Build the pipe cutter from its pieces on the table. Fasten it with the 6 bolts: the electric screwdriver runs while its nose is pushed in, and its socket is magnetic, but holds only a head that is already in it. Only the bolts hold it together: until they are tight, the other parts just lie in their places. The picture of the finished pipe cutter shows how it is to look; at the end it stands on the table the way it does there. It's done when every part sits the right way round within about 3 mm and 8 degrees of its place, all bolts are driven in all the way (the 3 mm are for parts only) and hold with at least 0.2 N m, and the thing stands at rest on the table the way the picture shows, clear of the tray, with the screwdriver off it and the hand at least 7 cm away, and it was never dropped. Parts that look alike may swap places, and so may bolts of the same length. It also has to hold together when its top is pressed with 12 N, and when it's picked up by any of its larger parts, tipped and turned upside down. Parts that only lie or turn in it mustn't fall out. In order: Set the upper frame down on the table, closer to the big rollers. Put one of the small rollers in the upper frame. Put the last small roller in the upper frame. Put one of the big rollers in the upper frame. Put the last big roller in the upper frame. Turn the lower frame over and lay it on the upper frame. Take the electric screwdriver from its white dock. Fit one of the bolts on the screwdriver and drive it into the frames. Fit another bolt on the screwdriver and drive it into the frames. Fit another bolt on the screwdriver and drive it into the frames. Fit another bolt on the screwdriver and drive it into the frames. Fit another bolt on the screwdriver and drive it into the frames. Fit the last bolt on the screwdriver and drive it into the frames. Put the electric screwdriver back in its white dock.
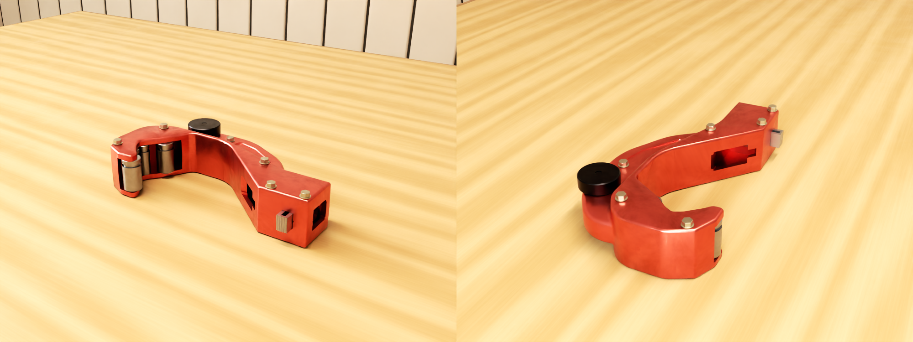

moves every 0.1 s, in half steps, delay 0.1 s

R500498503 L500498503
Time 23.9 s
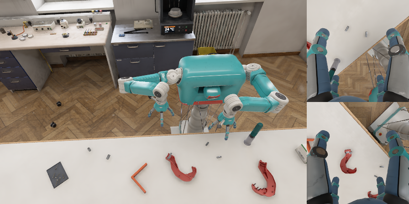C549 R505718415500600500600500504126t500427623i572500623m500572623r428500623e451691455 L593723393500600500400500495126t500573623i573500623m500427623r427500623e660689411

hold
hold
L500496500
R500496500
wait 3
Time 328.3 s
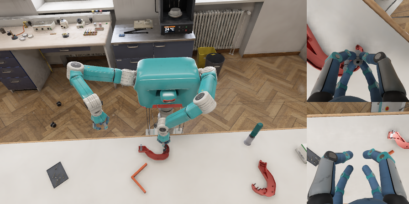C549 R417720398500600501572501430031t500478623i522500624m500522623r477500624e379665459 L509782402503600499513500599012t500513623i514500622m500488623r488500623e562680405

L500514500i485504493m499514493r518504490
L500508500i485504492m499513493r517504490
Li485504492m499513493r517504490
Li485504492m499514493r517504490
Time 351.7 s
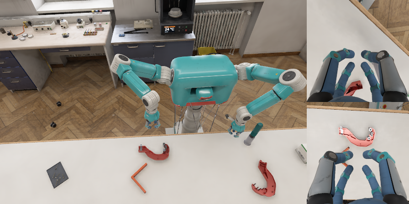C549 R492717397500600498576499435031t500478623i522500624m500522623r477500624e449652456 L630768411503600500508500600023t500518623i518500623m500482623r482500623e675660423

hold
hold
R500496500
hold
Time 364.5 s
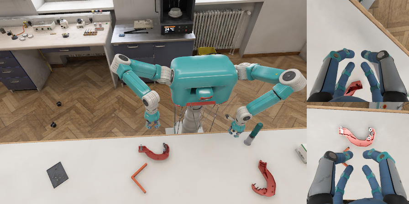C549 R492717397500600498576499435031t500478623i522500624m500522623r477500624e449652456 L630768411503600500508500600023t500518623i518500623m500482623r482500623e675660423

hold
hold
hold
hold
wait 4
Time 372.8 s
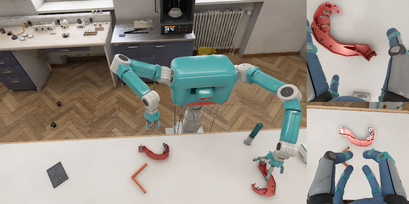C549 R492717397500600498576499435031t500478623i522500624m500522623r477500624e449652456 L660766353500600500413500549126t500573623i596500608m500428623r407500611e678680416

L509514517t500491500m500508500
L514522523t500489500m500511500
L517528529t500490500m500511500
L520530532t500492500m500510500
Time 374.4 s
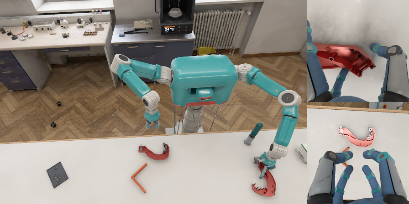C549 R492717397500600498576499435031t500478623i522500624m500522623r477500624e449652456 L668792365500600499413500549062t500538623i596500608m500463624r407500611e684691418

hold
Lr498500498
Lr498500498
Lr496500496
hold
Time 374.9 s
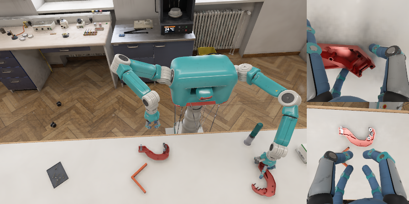C549 R492717397500600498576499435031t500478623i522500624m500522623r477500624e449652456 L668792365500600500413500549060t500537623i595500609m500463623r408500612e684691418

hold
L500494500
L501492501t500497500i501500499m500502501
Lt500495500m500504501
Lt500495500
Lt500494500m500505500
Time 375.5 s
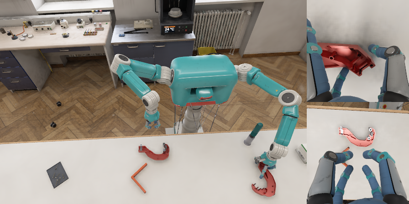C549 R492717397500600498576499435031t500478623i522500624m500522623r477500624e449652456 L668791365500600500413500549057t500534623i595500610m500464623r408500612e685691418

Lt500494500m500506500
Lt500494500m500506500
Lt500494500m500506500
Lt500494500m500506500
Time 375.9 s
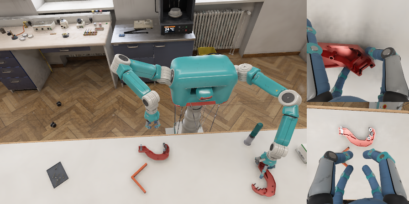C549 R492717397500600498576499435031t500478623i522500624m500522623r477500624e449652456 L668791365500600500413500549044t500527623i595500610m500470624r408500612e685691418

Lt500500499m500506500
Lt500496498m500505498
Lt500486494i499500500m500518492r498500498
Lt500477489i497500502m500529484r501500500
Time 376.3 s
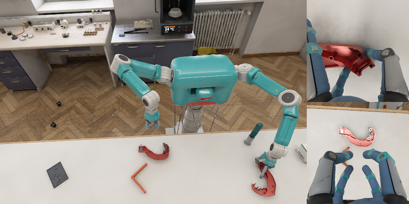C549 R492717397500600498576499435031t500478623i522500624m500522623r477500624e449652456 L668791365500600500413500549038t500526623i595500610m500474624r408500612e685691418

Lt500474486i495500504m500534479r503500502
Li495500504r503500503
Li497500502r502500502
Lt500476487i498500502r501500501
Li498500501r502500501
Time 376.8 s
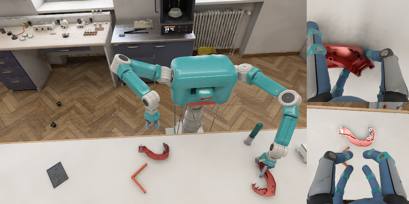C549 R492717397500600498576499435031t500478623i522500624m500522623r477500624e449652456 L668791365500600500413500549035t500523622i587500616m500475623r413500616e685691418

Li498500501
hold
Lr503500502
Lr504500502
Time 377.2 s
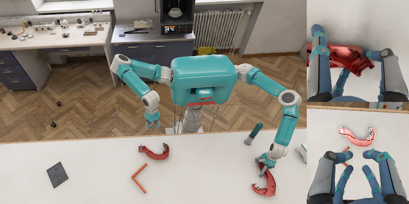C549 R492717397500600498576499435031t500478623i522500624m500522623r477500624e449652456 L668791365500600500413500549035t500523622i581500620m500475623r415500617e685691418

hold
hold
Lr503500501
L499492501r504500502
L499484501r504500502
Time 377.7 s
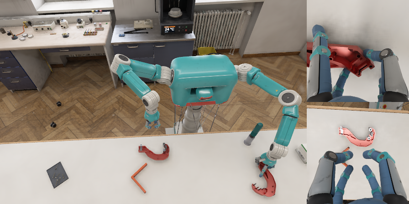C549 R492717397500600498576499435031t500478623i522500624m500522623r477500624e449652456 L668791365500600500413500549035t500523622i580500620m500475623r421500620e685691418

L499472499
L497460497r502500501
L495446493m500535479
L492432488
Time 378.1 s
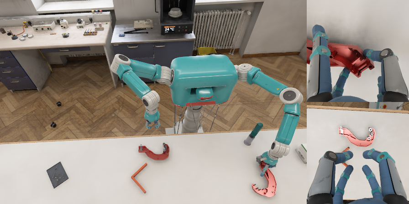C549 R492717397500600498576499435031t500478623i522500624m500522623r477500624e449652456 L667785364500600500413500549035t500523622i580500620m500475623r424500622e685688418

L491422486e495458506
L489420485
L489422485
L489422479m500535478
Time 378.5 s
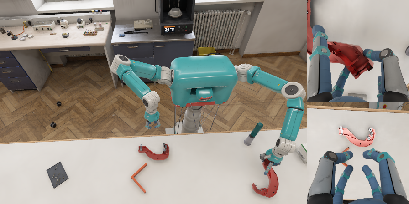C549 R492718397500600498576499435031t500478623i522500624m500522623r477500624e449653456 L665770361500600500413500549035t500523622i580500620m500475623r424500622e685680420

L487424475
L480424468
L473422462
L471422457e457486482
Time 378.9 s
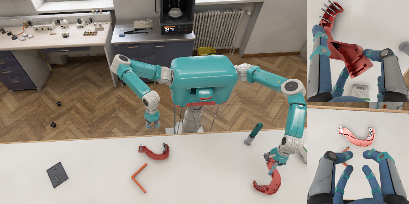C549 R492717397500600498576499435031t500478623i522500624m500522623r477500624e449653456 L662754355500600500413500549035t500523622i580500620m500475623r424500622e682674420

L473430462500502500500
L473444476500508500500t500477488
L476460494500516500500
L477472514497536500500
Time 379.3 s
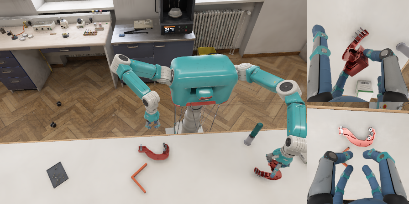C549 R492718397500600498576499435031t500478623i522500624m500522623r477500624e449652456 L656742348499600501415499553035t500523622i580500620m500475623r424500622e673673416

L479482529497554500500
L478490542499562499500
L477494549500564500500e525474523
L477494552500564500500
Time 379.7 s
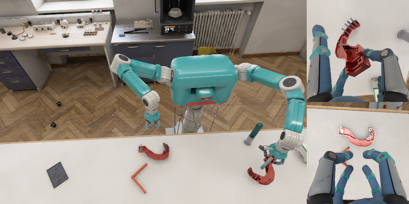C549 R492717397500600498576499435031t500478623i522500624m500522623r477500624e449652456 L651740354500600500443500582035t500523622i580500620m500475623r424500622e676669419

L480496552500562500500
L478494551500562500500
L477494552500564500500
L476492551500564500500e518484519
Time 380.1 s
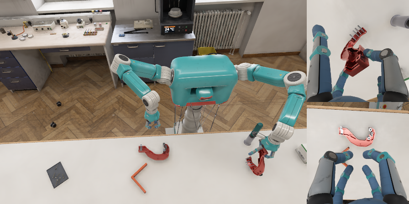C549 R492717397500600498576499435031t500478623i522500624m500522623r477500624e449652456 L647740365500600500487500599035t500523622i580500620m500475623r424500622e682665424

L477494549500560500500
L478504542500548500500
L479516532500532500500
L474522522500516500500
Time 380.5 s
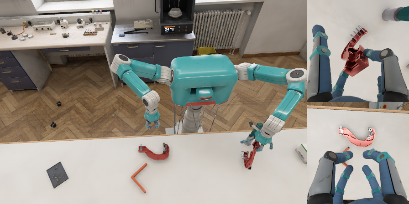C549 R492717397500600498576499435031t500478623i522500624m500522623r477500624e449652456 L642741374500600500527500596035t500523622i580500620m500475623r424500622e685663427

L465520517
L461512516
L458504516
L453502519e473492489
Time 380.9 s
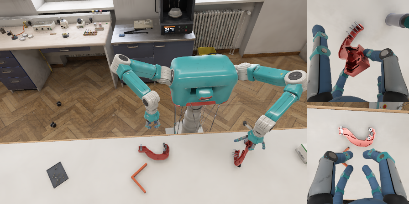C549 R492717397500600498576499435031t500478623i522500624m500522623r477500624e449652456 L634745378500600500531500595035t500523622i580500620m500475623r424500622e683664425

L447504520
L443508521
L440512524
L440516524e458500484
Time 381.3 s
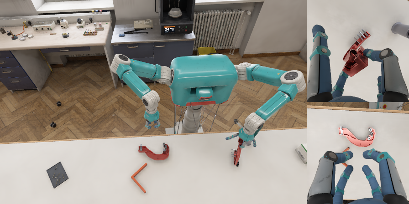C549 R492718398500600498576499435031t500478623i522500624m500522623r477500624e449652456 L622746382500600500531500595035t500523622i580500620m500475623r424500622e676662422

L439520523
L440524524
L443528524
L447532522e453512484
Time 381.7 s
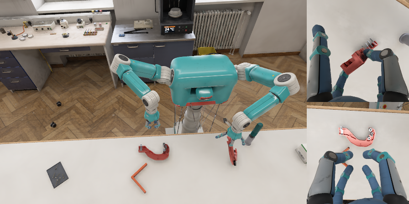C549 R492718397500600498576499435031t500478623i522500624m500522623r477500624e449652456 L609750387500600500531500595035t500523623i580500620m500475623r424500622e666663418

L449538521
L451540518
L455542516
L458546516
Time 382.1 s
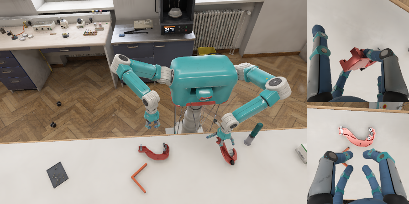C549 R492717397500600498576499435031t500478623i522500624m500522623r477500624e449653456 L597758391500600500532500595035t500523623i581500620m500475623r424500622e656666415

L458550516
L463552517e454532488
L470554516
L474556511503500500500
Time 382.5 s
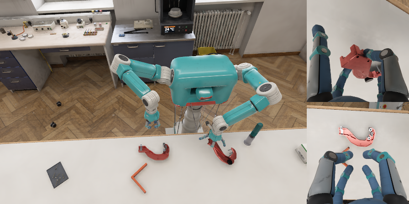C549 R492717397500600498576499435031t500478623i522500624m500522623r477500624e449652456 L588769395500600501532499595035t500523622i581500620m500475623r424500622e646673412

L476556508507500498500
L480554504515498495500
L485550502522498493500
L489540501521500495500
